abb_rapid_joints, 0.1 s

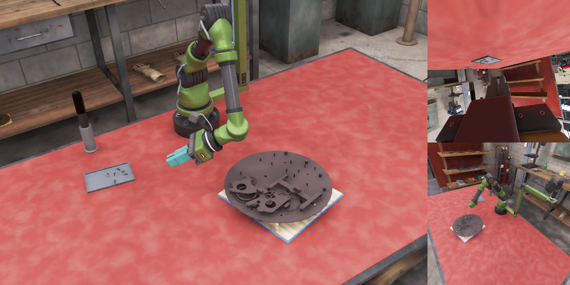R joints -2 32 -11 118 -77 86 -56, 262 -212 107, -45 -75 -47, 86 -52 0, 6. Camera 1238 -579 917, -72 37 -59, 50 87 -6
MoveAbsJ [-2.2,32.2,-11.4,118.5,-77.2,86.0,-56.3], vmax, fine, tool0;
g_MoveTo 6.2;

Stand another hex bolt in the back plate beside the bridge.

MoveAbsJ [-5.8,34.3,-8.7,112.7,-73.2,91.9,-59.1], vmax, fine, tool0;
g_MoveTo 0.0;
